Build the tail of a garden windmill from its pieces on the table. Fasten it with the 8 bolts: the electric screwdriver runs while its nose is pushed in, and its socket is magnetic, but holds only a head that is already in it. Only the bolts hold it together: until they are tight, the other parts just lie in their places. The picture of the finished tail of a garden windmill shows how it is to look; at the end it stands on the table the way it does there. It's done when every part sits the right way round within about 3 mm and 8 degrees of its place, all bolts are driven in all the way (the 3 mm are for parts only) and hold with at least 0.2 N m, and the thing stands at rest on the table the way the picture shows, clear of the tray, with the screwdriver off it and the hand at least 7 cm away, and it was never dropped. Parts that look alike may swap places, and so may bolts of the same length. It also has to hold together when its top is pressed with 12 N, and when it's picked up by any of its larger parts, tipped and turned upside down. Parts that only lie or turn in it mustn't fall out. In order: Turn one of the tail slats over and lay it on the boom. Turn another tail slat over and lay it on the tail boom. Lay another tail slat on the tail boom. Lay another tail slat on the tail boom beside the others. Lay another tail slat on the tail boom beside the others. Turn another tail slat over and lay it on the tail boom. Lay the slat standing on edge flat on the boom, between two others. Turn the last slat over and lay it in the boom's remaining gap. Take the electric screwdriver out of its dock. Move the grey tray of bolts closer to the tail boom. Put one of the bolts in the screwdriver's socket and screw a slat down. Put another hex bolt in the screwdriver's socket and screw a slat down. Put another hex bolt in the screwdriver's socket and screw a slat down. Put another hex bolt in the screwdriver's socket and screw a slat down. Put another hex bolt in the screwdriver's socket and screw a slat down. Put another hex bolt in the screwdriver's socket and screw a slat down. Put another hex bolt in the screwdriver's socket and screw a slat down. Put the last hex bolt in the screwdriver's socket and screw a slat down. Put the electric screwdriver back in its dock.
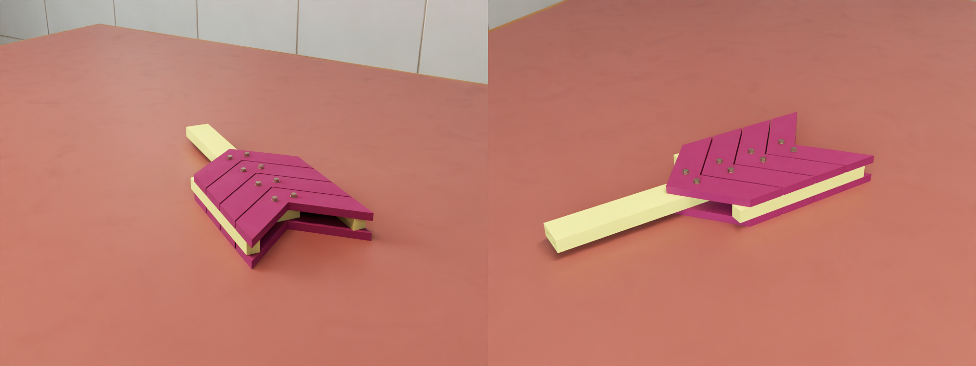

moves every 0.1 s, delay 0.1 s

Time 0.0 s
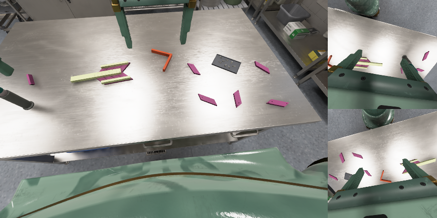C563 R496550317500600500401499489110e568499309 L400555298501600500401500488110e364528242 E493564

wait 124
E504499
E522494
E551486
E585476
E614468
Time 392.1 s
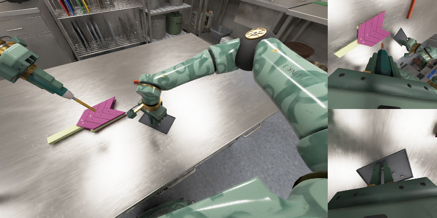C552 R489626327499600499422500563009e555540326 L413573328553585498585447498030e381531257 E482552

R501500500
R501499500500500500503
R501499500500500500503
R500500500500500500495
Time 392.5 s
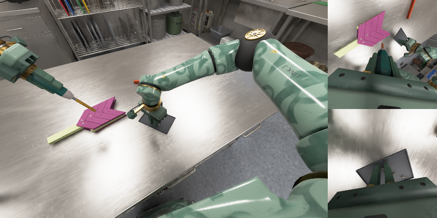C552 R489626327499600499422500563012e555541326 L413573328553585498585447498030e381531257 E482552

R500500499
hold
hold
R500499500501500500497
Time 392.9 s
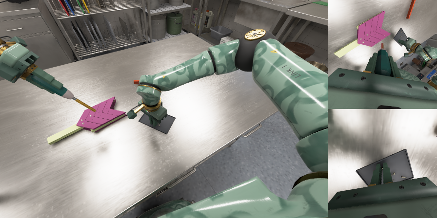C552 R489626327499600499422500563006e555541326 L413573328553585498585447498030e381531257 E482552

hold
R498499500500500500500
R495499500
R493499500500500500505
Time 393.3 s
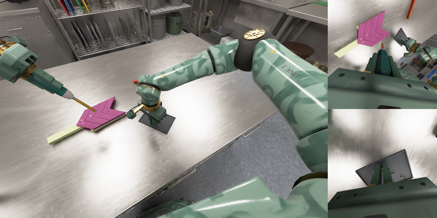C552 R488626327499600500422500563006e555541326 L413573328553585498585447498030e381531257 E482552

R495499500
hold
R500500499
hold
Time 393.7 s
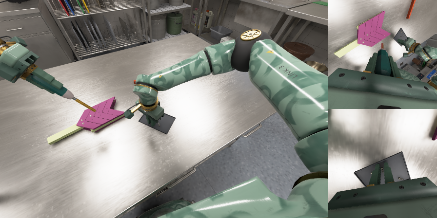C552 R486626327499600500422500563011e553541326 L413573328553585498585447498030e381531257 E482552

R500498499
R501496500
R502492501
R503489503
R506490507
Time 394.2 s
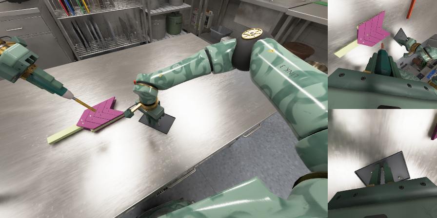C552 R487624327499600500422500563011e553540326 L413573328553585498585447498030e381531257 E482552

R508493509
R508494509
R506495507
hold
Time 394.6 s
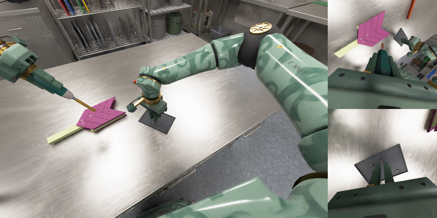C552 R489621331499600500422499563011e556538326 L413573328553585498585447498030e381531257 E482552

R501499500
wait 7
R501500499500500500503
R501502498500501500500
R500505497500502500495
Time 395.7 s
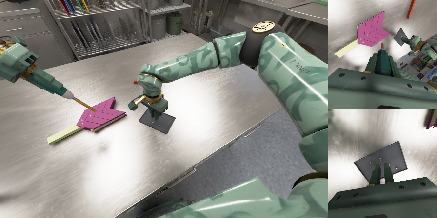C552 R490621332499600500422500563014e557537326 L413573328553585498585447498030e381531257 E482552

R499508496500502500500
R499510496500502500500
R499509497
R500506498500501500500
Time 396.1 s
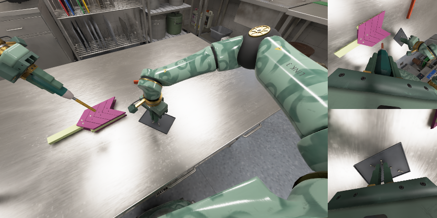C552 R490624330499600499424500565009e556540326 L413573328553585498585447498030e381531257 E482552

R500504499
hold
R501501499
R501501499500500500491
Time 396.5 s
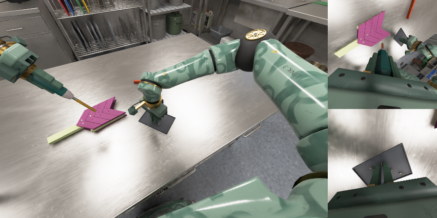C552 R490626330500600499425500566008e556541326 L413573328553585498585447498030e381531257 E482552

hold
hold
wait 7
R501499499
R501496500
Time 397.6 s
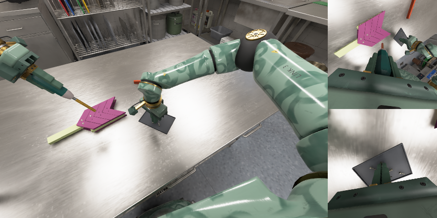C552 R490626330500600500425500566002e556541326 L413573328553585498585447498030e381531257 E482552

R498490500500501501500
R494483500500503503500
R486478499500508506500
R477475499499514510500
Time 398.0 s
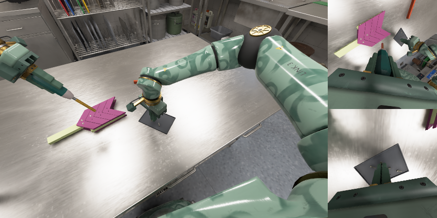C552 R488621330496600499428498569002e557539326 L413573328553585498585447498030e381531257 E482552

R467476498497520515500
R460480497496524520500
R454483496493526525500
R450485495490527530500
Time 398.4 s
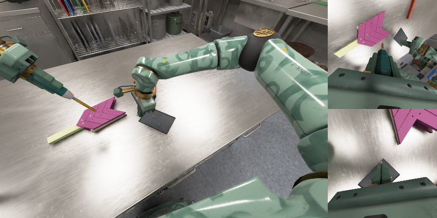C552 R472611330472596500455487588002e558541326 L413573328553585498585447498030e381531257 E482552

R450487496489525533500
R452489498488520534500
R455491499489515531500
R459495499491511526500e493539489
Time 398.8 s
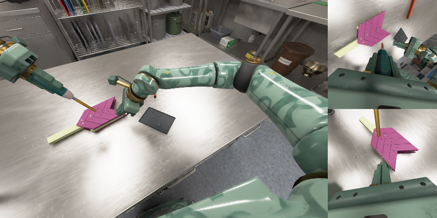C552 R451606329431573501493493599002e561557324 L413573328553585498585447498030e381531257 E482552

R465500499494507519500
R474506499497504511500
R482508499
R490506499
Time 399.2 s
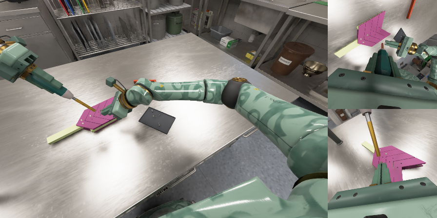C552 R437607328416555503504501600002e556570320 L413573328553585498585447498030e381531257 E482552

R495504499
hold
hold
hold
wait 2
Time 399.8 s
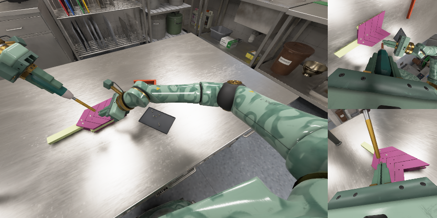C552 R435608328416554503504500600002e553572319 L413573328553585498585447498030e381531257 E482552

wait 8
R500499500500500501508
R499498499
R498497498
R497496497
R497494498
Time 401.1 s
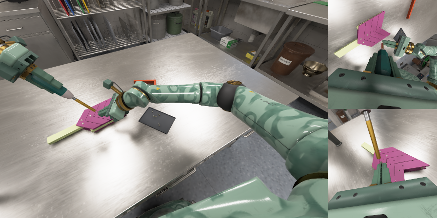C552 R434608328416554503504500600002e552572319 L413573328553585498585447498030e381531257 E482552

R497494499500500500508
R497494499
R497494499
R496493499
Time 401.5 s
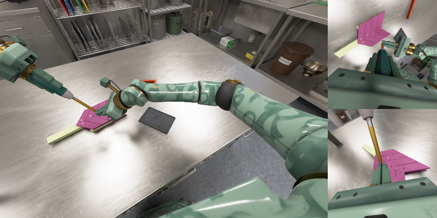C552 R433606328416554503504501600002e551571319 L413573328553585498585447498030e381531257 E482552

R496493499
R497492499
R497493499
hold
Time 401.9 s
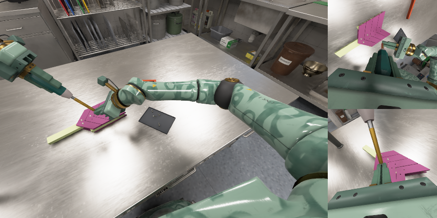C552 R432604328416555503504501600002e550570319 L413572328553585498585447498030e381530257 E482552

R499496499
R501499499
R502500499
R502501499
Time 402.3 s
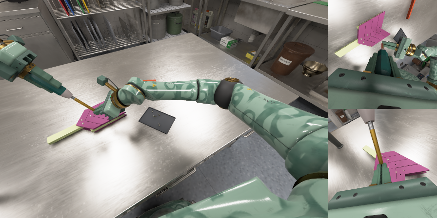C552 R432604328416555503504500600002e550570319 L413572328553585498585447498030e381530257 E482552

hold
R501500499
hold
hold
hold
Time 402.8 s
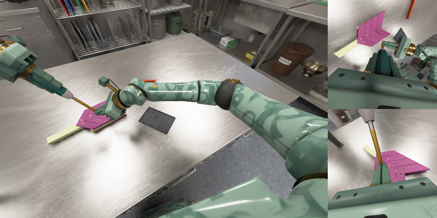C552 R432605328416554503504500600002e550571319 L413573328553585498585447498030e381531257 E482552

hold
R500499499500500500515
R500500499500500500507
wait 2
R502500499
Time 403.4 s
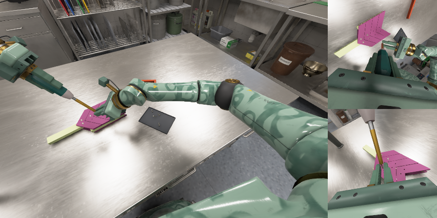C552 R432605328416554503504501600009e550571319 L413573328553585498585447498030e381531257 E482552

R505500499
R508500500 L501498500500500501500
R504504501 L503499500500500505500
R497512501500500501500 L505499499500500510500
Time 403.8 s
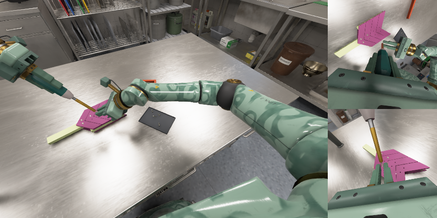C552 R434605328416554503504501600009e552571319 L413573328552585498585448498030e381530257 E482552

R490519501 L506499499501500515500
R486522502501500501500 L508500500501500518500
R488520501 L509499500501500520500
R493514501 L509498500501500521500
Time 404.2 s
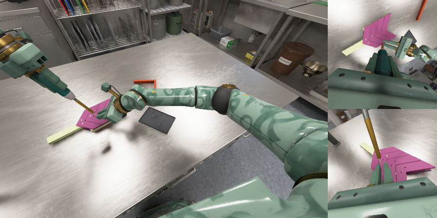C552 R430613328415553503503500600009e548575317 L416574328532595499595468498030e383526258 E482552

R497509500 L509500500501500519500
R500505500 L508502500501500515500
R501504500 L505505500500500509500
R501504500 L502509500500500504500
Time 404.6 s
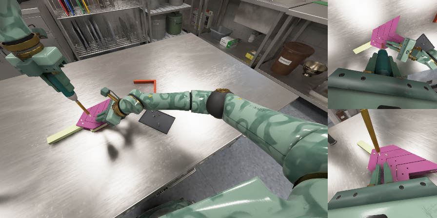C552 R428617329415552503503500600009e545577315 L419575328504600500600496497030e388520262 E482552

L501510500
L500507500
L500503500500500500500
hold
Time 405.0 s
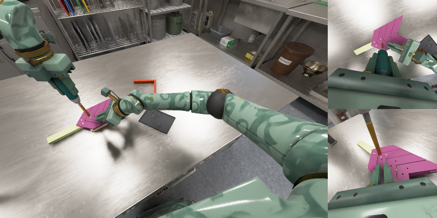C552 R428617329414552503503500600009e545577315 L420579329500600500600500497030e388521263 E482552

hold
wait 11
L500500500
L500502500
L500502500
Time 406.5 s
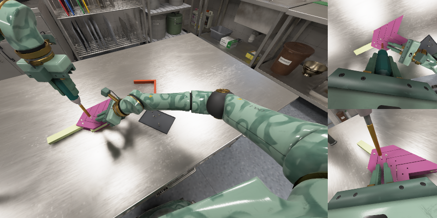C552 R428617329414552503503500600009e545577315 L420579329500600500600500497030e388521263 E482552

L500502500
L500502500
L501502500
L501501500
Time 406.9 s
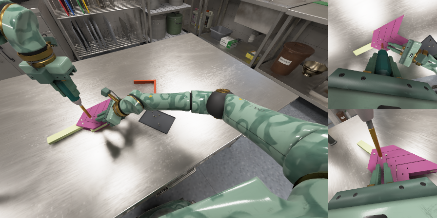C552 R428617329414552503503500600009e545577315 L420581329500600500600500497030e388522264 E482552

L500501500
hold
hold
hold
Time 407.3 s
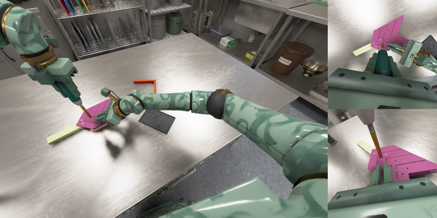C552 R428617329414552503503500600009e545577315 L420582329500600500600500497030e388523264 E482552

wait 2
L500499500
L500501500
L500504500
L500505500
L500504500
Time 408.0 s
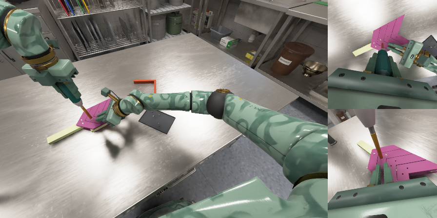C552 R428617329414552503503500600009e545577315 L420583329500600500600500497030e388523264 E482552

L500504500
L500505500
hold
hold
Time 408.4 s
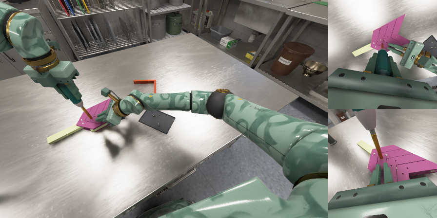C551 R428617329414552503503500600009e545577315 L420584329500600500600500497030e388524264 E482552

hold
L500504501
hold
L500504500
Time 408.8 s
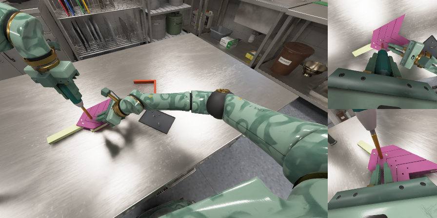C551 R428617329415552503503500600009e545577315 L420584329500600500600500497030e388524264 E482552

hold
hold
L500504500
hold
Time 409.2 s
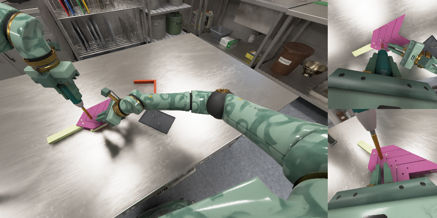C551 R428617329414552503503500600009e545577315 L420584329500600500600500497030e388524264 E482552

L500504500
hold
L500504501
L500505501
